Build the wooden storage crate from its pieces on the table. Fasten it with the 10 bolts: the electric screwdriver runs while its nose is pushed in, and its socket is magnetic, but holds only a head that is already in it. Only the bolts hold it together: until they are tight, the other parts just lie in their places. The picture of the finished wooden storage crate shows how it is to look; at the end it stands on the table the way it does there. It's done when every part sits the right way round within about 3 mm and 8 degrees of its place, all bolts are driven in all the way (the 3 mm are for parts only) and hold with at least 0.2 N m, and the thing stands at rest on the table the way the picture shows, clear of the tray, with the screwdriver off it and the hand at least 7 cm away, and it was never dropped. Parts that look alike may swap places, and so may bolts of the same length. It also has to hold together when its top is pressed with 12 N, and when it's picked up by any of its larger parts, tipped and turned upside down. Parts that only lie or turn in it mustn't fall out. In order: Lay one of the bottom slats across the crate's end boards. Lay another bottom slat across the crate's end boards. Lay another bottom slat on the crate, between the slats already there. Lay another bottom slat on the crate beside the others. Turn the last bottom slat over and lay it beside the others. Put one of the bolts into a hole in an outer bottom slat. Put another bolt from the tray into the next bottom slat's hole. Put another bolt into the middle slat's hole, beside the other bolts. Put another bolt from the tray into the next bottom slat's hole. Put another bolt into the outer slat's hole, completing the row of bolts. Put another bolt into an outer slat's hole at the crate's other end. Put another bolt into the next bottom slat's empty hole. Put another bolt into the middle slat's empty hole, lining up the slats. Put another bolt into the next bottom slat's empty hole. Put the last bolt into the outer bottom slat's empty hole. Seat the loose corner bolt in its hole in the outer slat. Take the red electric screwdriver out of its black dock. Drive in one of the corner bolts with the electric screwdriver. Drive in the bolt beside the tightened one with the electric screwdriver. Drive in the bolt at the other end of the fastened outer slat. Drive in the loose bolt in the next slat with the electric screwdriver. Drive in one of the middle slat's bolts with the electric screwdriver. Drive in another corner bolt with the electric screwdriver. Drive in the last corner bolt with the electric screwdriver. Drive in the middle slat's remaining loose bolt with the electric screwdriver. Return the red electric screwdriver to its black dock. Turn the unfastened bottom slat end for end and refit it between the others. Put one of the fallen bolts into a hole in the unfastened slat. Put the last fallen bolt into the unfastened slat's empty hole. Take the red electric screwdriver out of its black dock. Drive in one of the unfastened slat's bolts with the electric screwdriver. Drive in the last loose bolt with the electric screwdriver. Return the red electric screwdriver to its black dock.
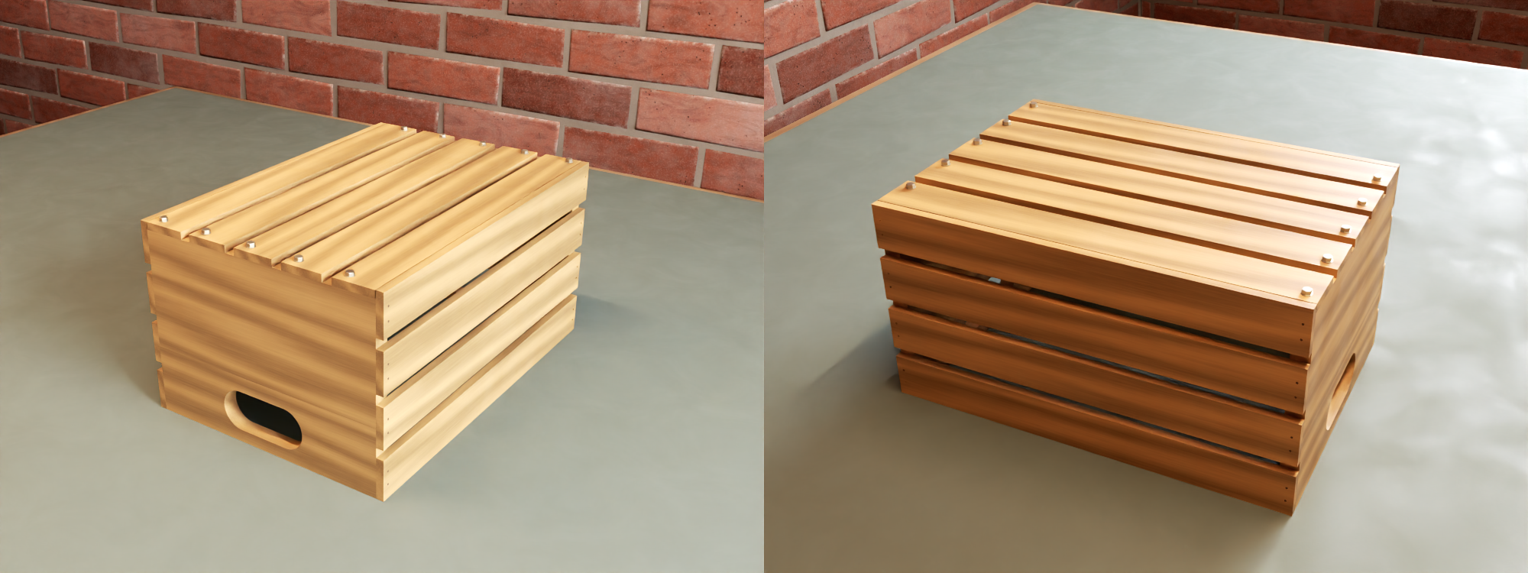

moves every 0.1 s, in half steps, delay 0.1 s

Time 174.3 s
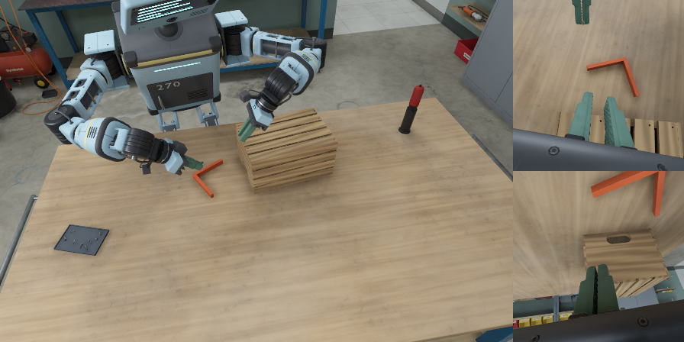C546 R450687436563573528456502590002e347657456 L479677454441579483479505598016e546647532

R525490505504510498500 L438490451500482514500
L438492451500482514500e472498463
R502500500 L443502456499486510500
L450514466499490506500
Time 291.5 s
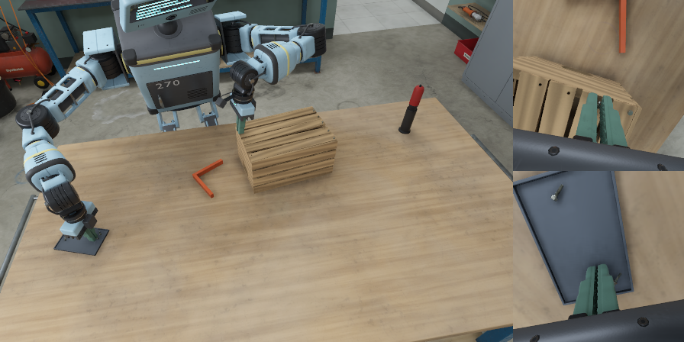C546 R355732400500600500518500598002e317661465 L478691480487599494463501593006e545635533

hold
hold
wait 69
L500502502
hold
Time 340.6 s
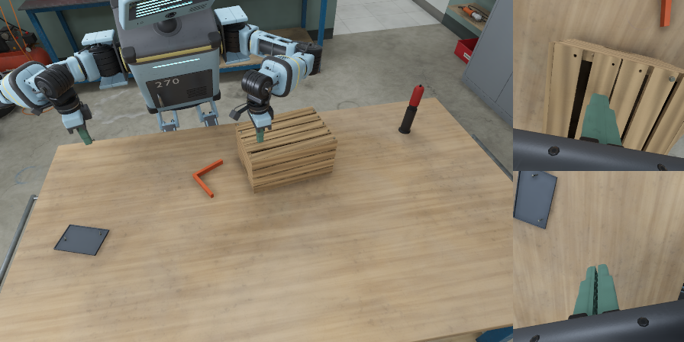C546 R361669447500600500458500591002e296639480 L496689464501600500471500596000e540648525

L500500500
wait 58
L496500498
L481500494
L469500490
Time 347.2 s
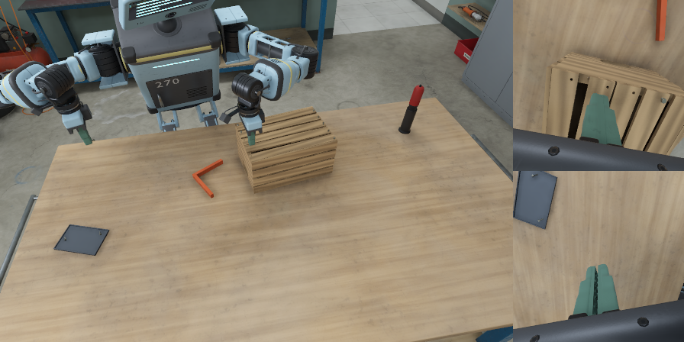C546 R361669447500600500458500591002e296639480 L488689461500600500471500596000e536648520

L465508490
L475514493
L490514497
L498514500
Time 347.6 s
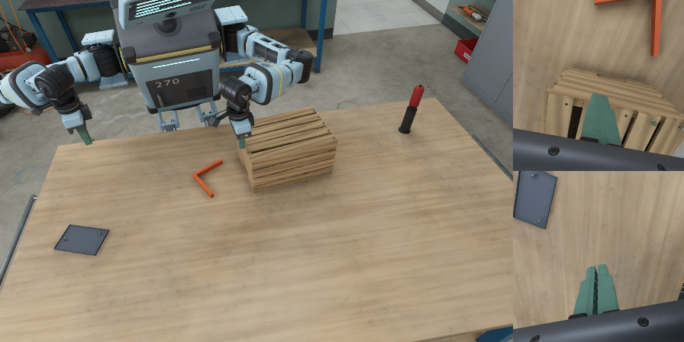C546 R361669447500600500458500591002e296639480 L480691459501600500471500596000e531649515

L500514500
L500514500
L502510500
L504504502
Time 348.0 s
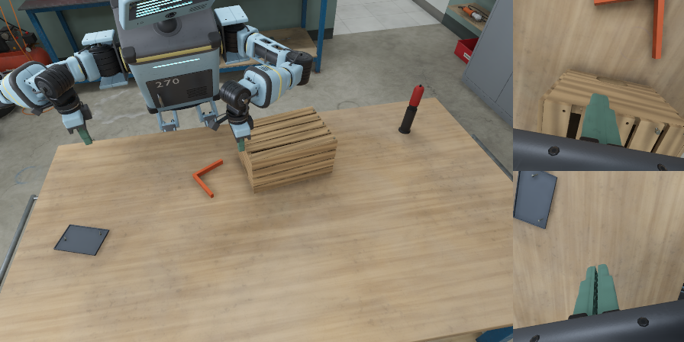C546 R361669447500600500458500591002e296639480 L480693459500600500471500596000e531651515

L504502502
hold
hold
hold
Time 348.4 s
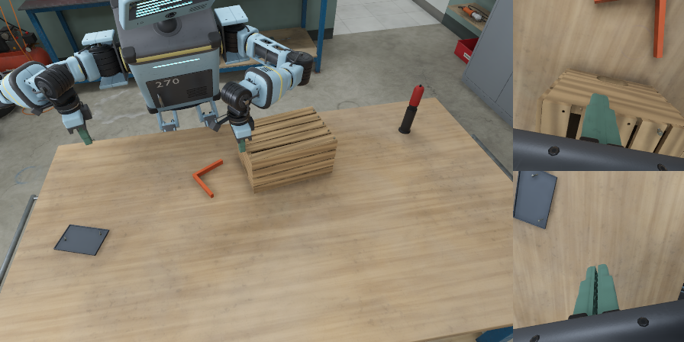C546 R361669447500600500458500591002e296639480 L480694459500600500471500596000e532651515

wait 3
L502500502
hold
hold
L502500500
hold
hold
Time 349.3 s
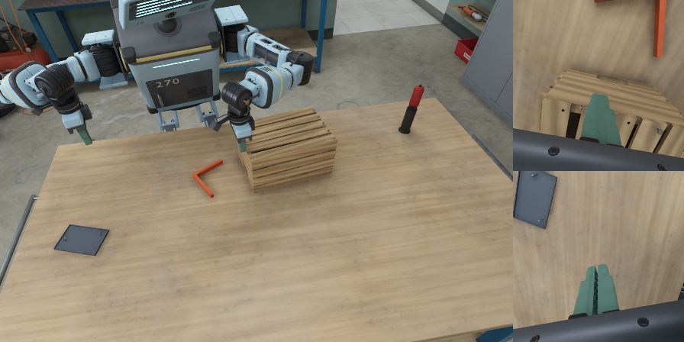C546 R361669447500600500458500591002e296639480 L481694459500600500471500596000e532651516

L502500500
hold
hold
hold
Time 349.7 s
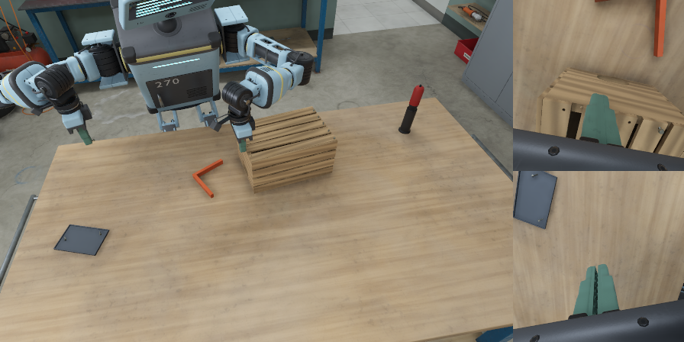C546 R361669447500600500458500591002e296639480 L481694459500600500471500596000e532651516

L502500502
hold
hold
hold
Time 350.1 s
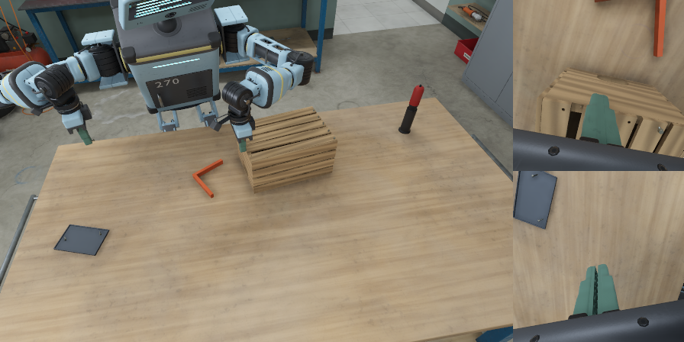C546 R361669447500600500458500591002e296639480 L481694459500600500471500596000e532652516

hold
L502500500
hold
hold
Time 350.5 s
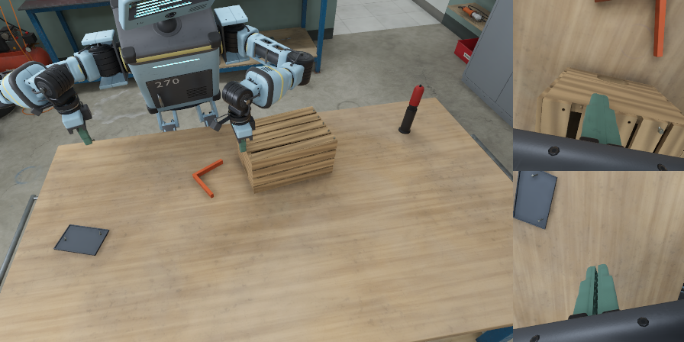C546 R361669447500600500458500591002e296639480 L481694459500600500471500596000e532652516

L502498500
hold
L500496502
L502496502
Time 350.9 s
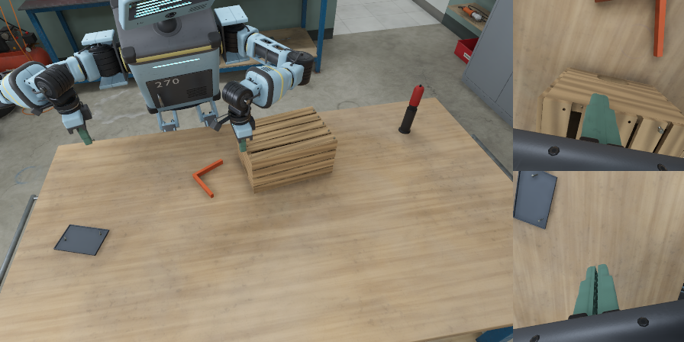C546 R361669447500600500458500591002e296639480 L481694459500600500471500596000e532651516

L502496500
hold
L502498498
L502498496
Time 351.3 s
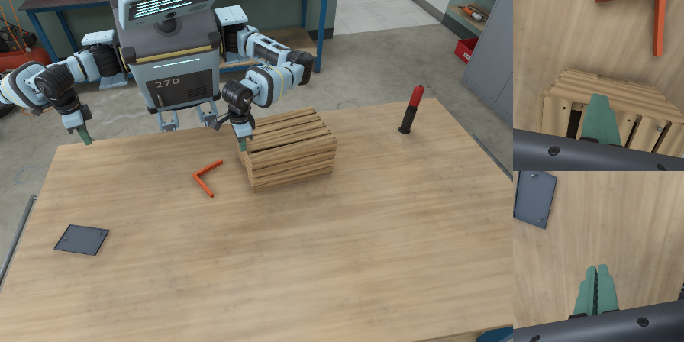C546 R361669447500600500458500591002e296639480 L481693459500600500471500596000e532651516

L504498496
hold
L502500498
L502502498
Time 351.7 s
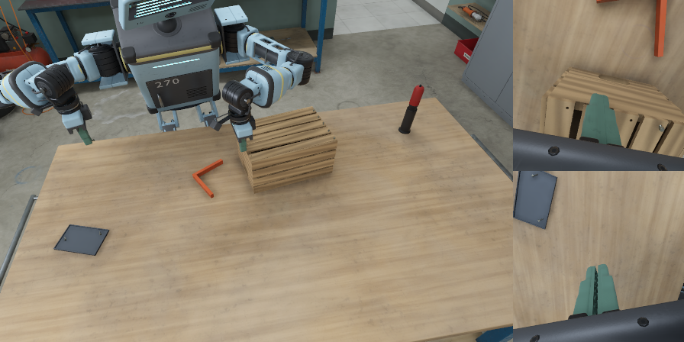C546 R361669447500600500458500591002e296639480 L481693458500600500471500596000e532651515

L502504498
hold
L500504500
hold
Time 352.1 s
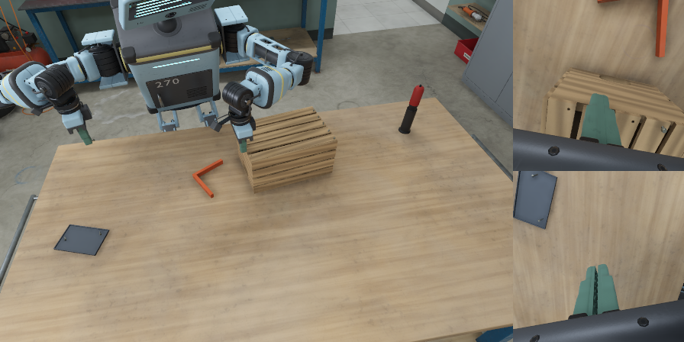C546 R361669447500600500458500591002e296639480 L481694458500600500471500596000e532651515

hold
hold
hold
Le485570496
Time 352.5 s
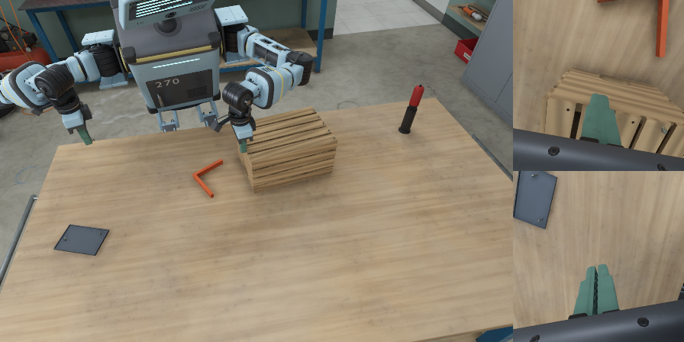C546 R361669447500600500458500591002e296639480 L481694458500600500471500596000e532651515

L498492500
L496484498500500500500e496496496
L500472498e508456501
L515476506e518460512
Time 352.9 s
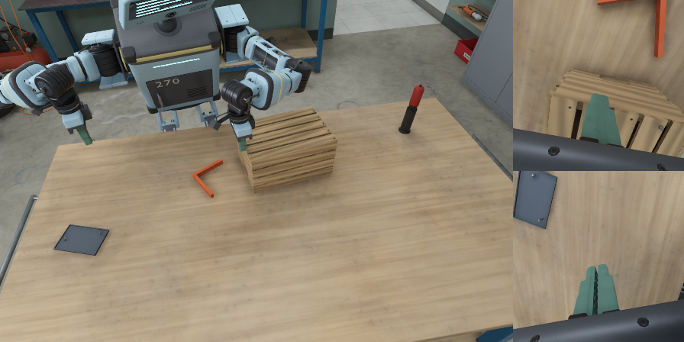C546 R361669447500600500458500591002e296639480 L481691458500600499472501596000e530657514

L533484510500500500500e527466521
L544492511e532470529
L546502515
L544500513e528490531
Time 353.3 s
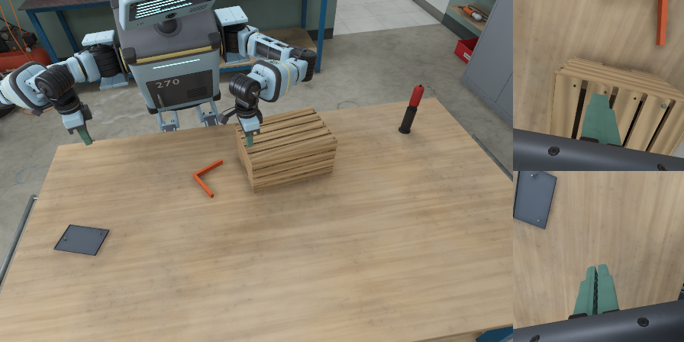C546 R361669447500600500458500591002e296640480 L488688460501600499472501596000e535650518

L538502512
L531500510
L519502508
L508500503
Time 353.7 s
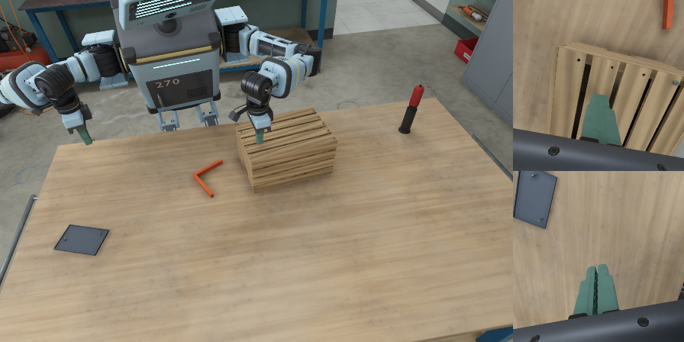C546 R361669447500600500458500591002e296640480 L496689462500600499471501596000e540649524

hold
hold
hold
hold
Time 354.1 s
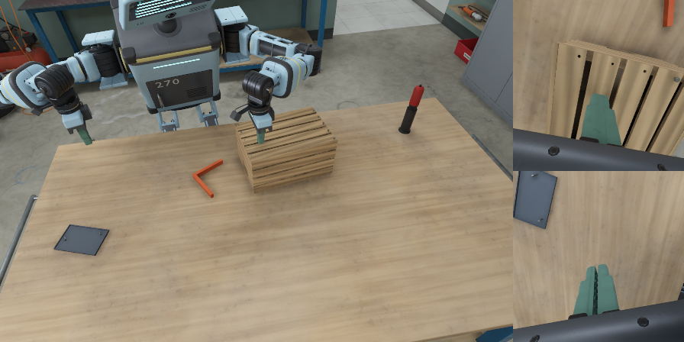C546 R361669447500600500458500591002e296640480 L497689463500600499472501596000e540649525

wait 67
R510502499500500498500 L500498500500500500516
R530506497503500494500 L498490498
R556510494507500487500 L493486495498500504500
R583516490508502481500 L485486490497498510500
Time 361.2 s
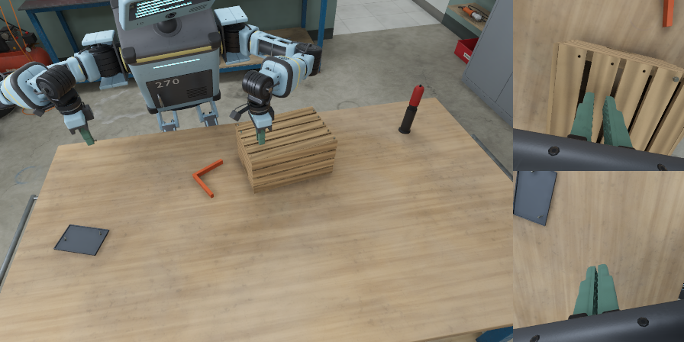C546 R364669447502600501458500591002e297640479 L496688463500600499472501596016e540648524

R601518488508502479500 L476488487496498515500
R609520487509502477500e552508462 L470490481494498517500
R611518487509500475500 L465490478492498521500e496506496
R609518487509500473500e552514466 L463488474491498523500
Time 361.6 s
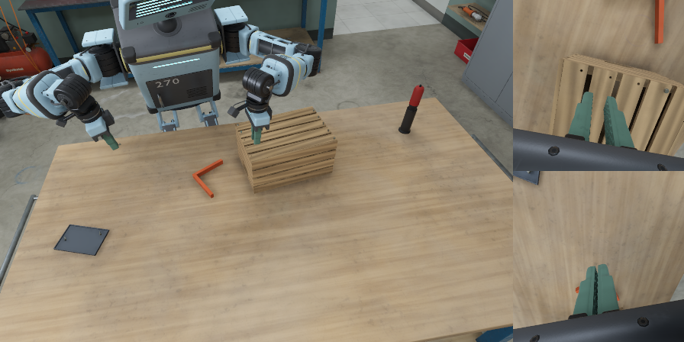C546 R385673445517598508459500591002e308641470 L492685460491599496470501595016e539648524

R608522489511502475500 L463494476493496523500e497520494
R609512487509502475500e559520471 L461482474491496525500
R611514487509502473500 L459482475491498525500
R609524487511502475500 L461492476493498523500
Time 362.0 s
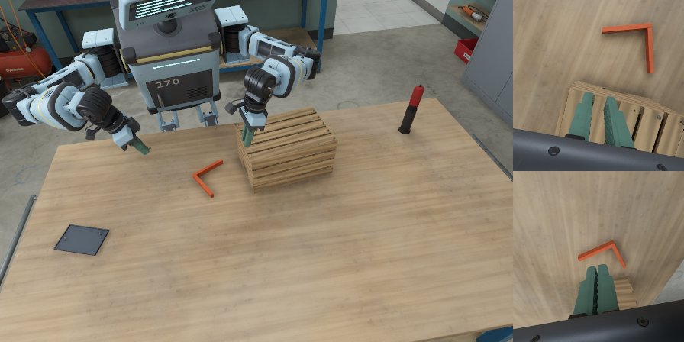C546 R409677442535592515460501592002e321645463 L483681454473596489468502595016e538651522

R609518487509502475500 L463486474491498523500
R609518489509502475500 L463486476491496525500
R605516488509502475500e565528486 L463488476491496525500
R601516486509502475500 L463486476491498523500
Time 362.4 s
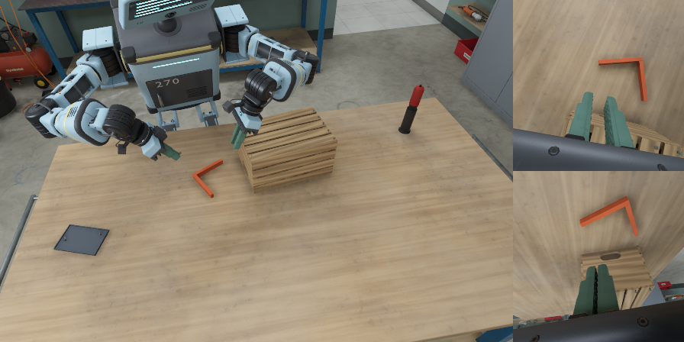C546 R433682440552583522461500592002e336653458 L474679448456588482465502594016e537655521

R589512488508502479500 L461486476491498523500
R568508492504502483500 L463486476491496523500
R540506495503502490500 L463492478492498521500
R516502496 L463498480494498517500e489514493
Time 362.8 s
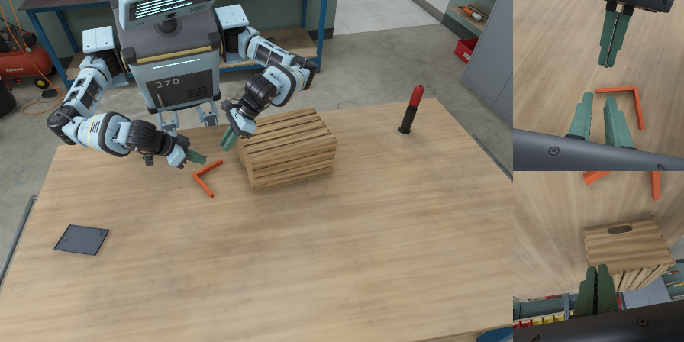C546 R452685437564572526462500593002e349658457 L466676443442578475463502593016e535659519

L468506484497498512500
L477512489499500506500
L483516492498500502500
L487514493
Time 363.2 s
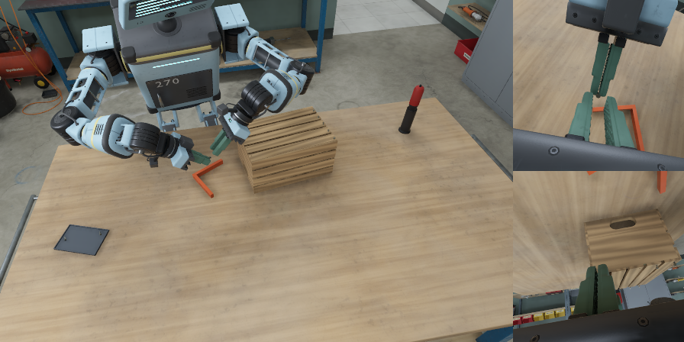C546 R454685437566571526463500593002e351659457 L459677439435571473462501593016e532662517

L492510497
R500500500
hold
hold
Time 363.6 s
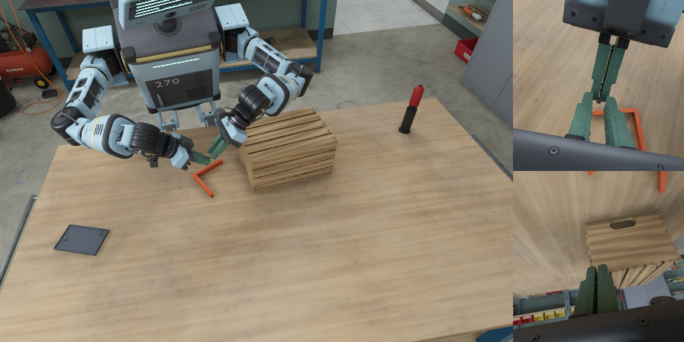C546 R454685437566571526463500593002e351659457 L457679439435571472462501593016e531663517

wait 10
L494504499
L490510497
L490510497
L494506499
L496504500
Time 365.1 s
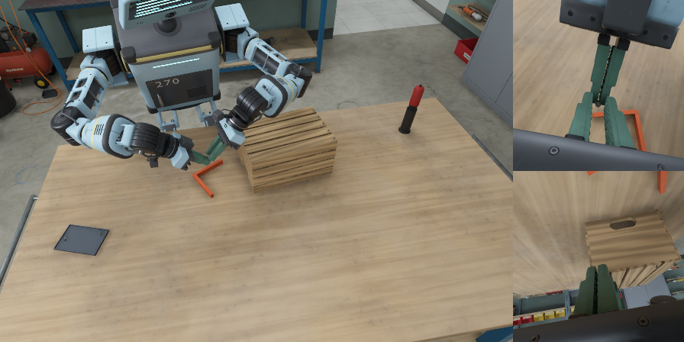C546 R454685437566571526463500593002e351659457 L456680438435571472462501593016e530664516

L498504500
hold
L500502498500500502484
hold
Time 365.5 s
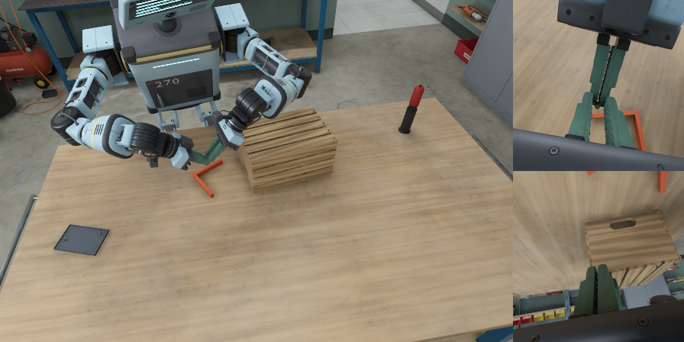C546 R454685437566571526463500593002e351659457 L455681438435571472462501593016e530664516

hold
hold
hold
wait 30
R500500500500500500515
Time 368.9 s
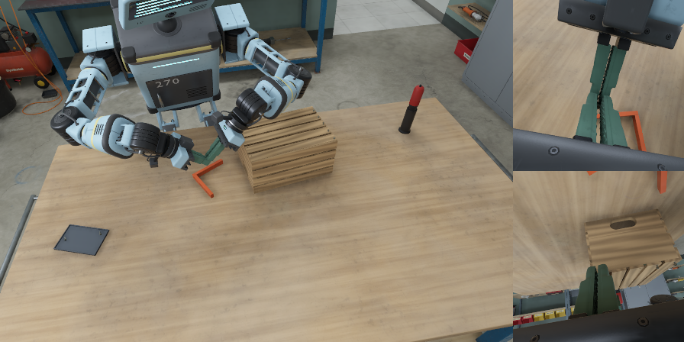C546 R454685437566571526463500593002e351659457 L455681438435571473462501593006e530665516

R500500500500500500514
hold
hold
R498500500 L500500502
R487490495498498500500 L511492509502500496500
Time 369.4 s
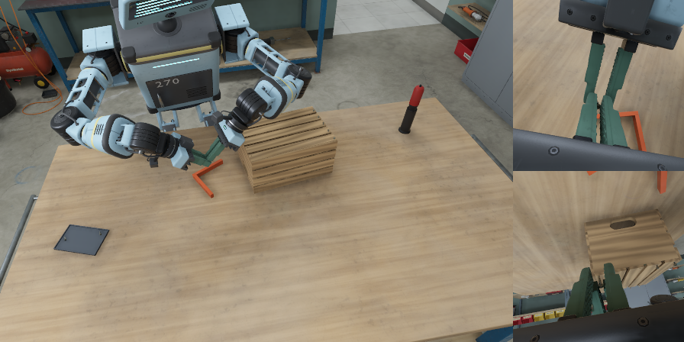C546 R454685437566571526463500593016e351659457 L455681438435570472462501593006e530665516

R471480489498496500500 L527482521503500492500
R446488482494488503500 L543486543508500481500
R423508477487476506500 L552502568514502466500e533458524
R408522472483468506500 L558512582519502455500
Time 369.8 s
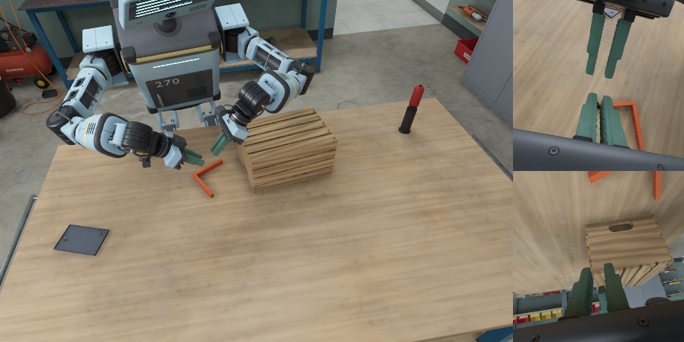C546 R450682435565571527460501592016e347658457 L459679441438574474462501592006e533661518

R404532473483464506496 L563514589520500451500
R404536473481462508500e466496506 L563514587519500454500
R404536473481462508500 L558512580517500458500
R402534473481462508500 L543516559514500468500
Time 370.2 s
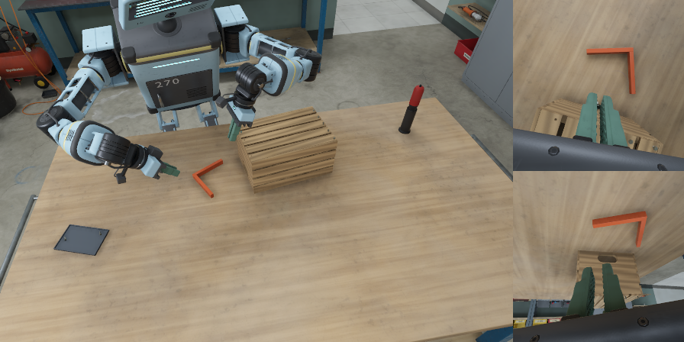C546 R427689429552579532436512576012e338658458 L474682462469594486463502593006e540652525

R402536471481462508500 L526526535510500481500
R404536469481462508500 L512530515505500491500
R404536471481462508500e469494508 L505528505502500496500
R404534471481462508500 L502518502
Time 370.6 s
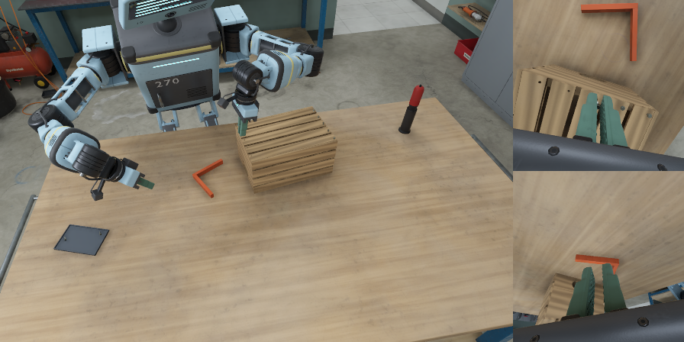C546 R406696422538586533416517552012e332659460 L480686471485599493463501593006e542651527

R404532469481462506500
R404534469481462506500
R402536469479462509500
R402534469479462509500
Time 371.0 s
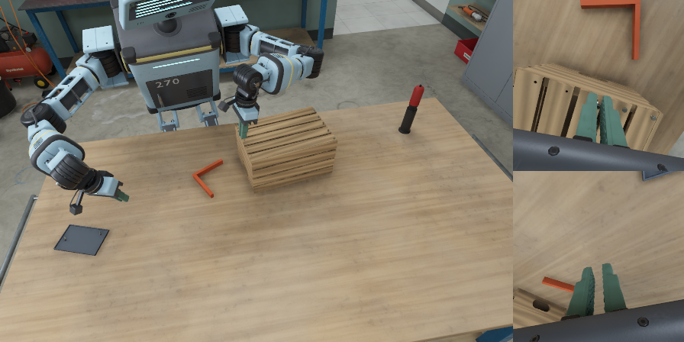C546 R385704416525592529405519523012e324658462 L481689471486599493463501593006e542652527

R404534467481462508500e467494514
R406534467481462508500 Le500494500
R406530467479464509500
R404532467479464507500
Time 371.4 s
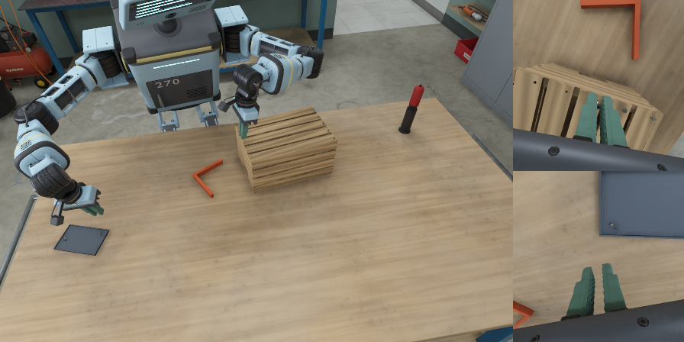C546 R366710410514597521401515496012e317658465 L481689471486599493463501593006e542652527

R404536467481462508500
R412532468481464508500
R418528471483468506500
R439526479486476504500
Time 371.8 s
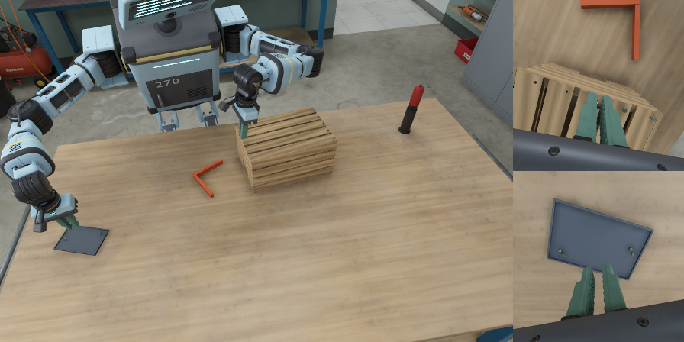C546 R343718402503600507407506463012e310659469 L481689471486599493463501593006e542652528

R467526490492486503500
R487518495
hold
hold
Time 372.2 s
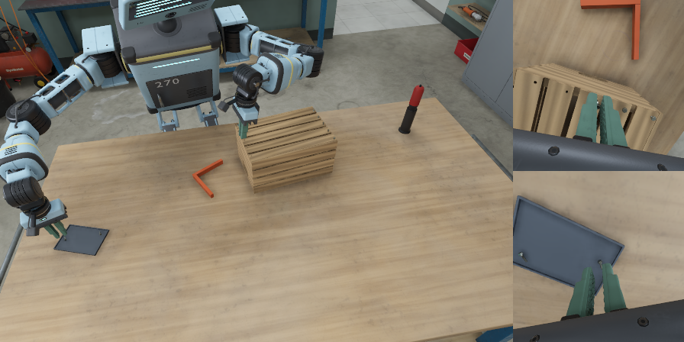C546 R334724399501600501412501452012e307661471 L481689471486599493463501593006e542652528

hold
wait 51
L500502500
L500506500
L500510500
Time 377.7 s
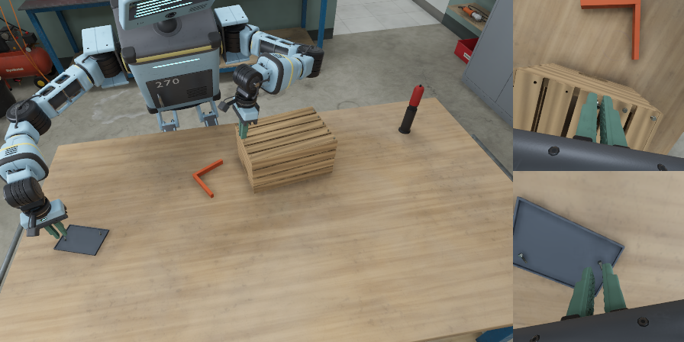C546 R334724399501600501412501452012e308661471 L481689471486599493463501593006e542652528

L500508500
hold
L502502500
L502504500
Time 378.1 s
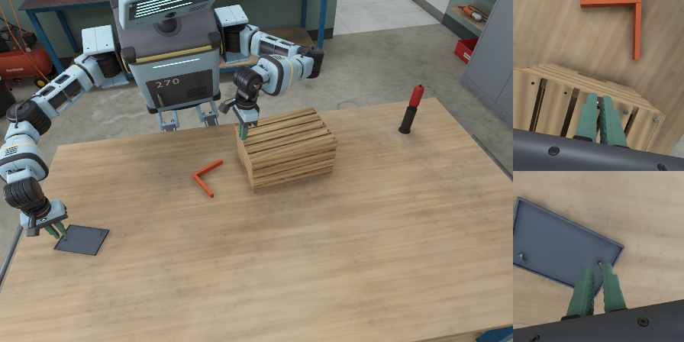C546 R334724399501600501412501452012e308661471 L481690471486599493463501593006e542652528

L500504500
hold
L500502500
L500504500
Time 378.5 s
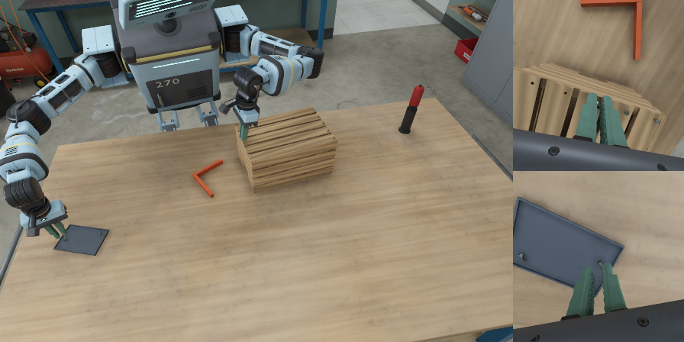C546 R334724399501600501412501452012e308661471 L481691471486599493463501593006e543653528

hold
hold
hold
hold
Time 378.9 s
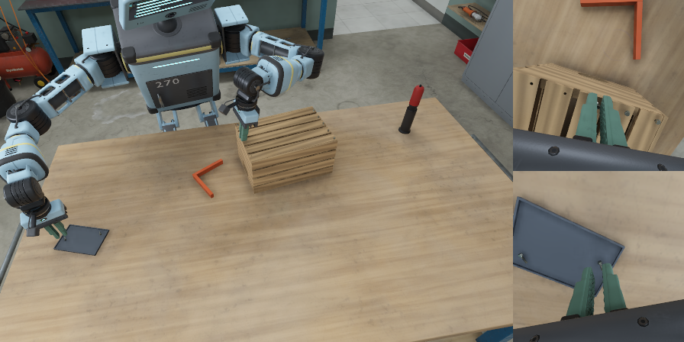C546 R334724399501600501412501452012e308661471 L481691471486599493463501593006e543653528

hold
hold
hold
hold
